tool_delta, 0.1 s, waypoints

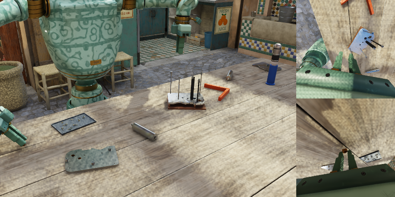R -424 520 788, 56 82 15, -26 0 97, 14. L 145 330 1245, -5 100 -4, 24 -3 -97, 19. Base. Camera 553, 0 42 91, 100 0 0

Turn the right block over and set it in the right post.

R471507487502496513486 L500500500500500498500 B500500500
